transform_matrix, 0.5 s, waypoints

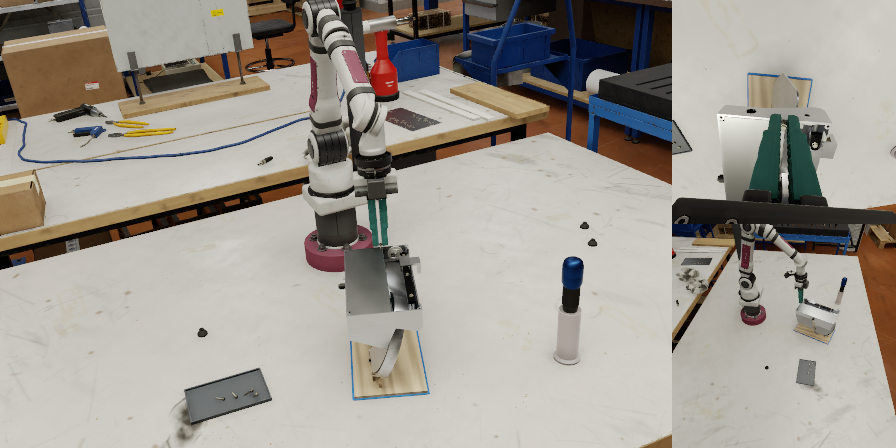R 313 -21 195, 7 -3 -100, 36 93 0, 6. Camera 1382 -471 818, -85 29 -45, 37 92 -10
matrix: -0.930 0.359 0.073 0.313 0.358 0.933 -0.027 -0.021 -0.077 0.001 -0.997 0.195; gripper: 0.006

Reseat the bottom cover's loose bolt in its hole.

matrix: -0.930 0.360 0.073 0.313 0.359 0.933 -0.027 -0.021 -0.078 0.001 -0.997 0.192; gripper: 0.000
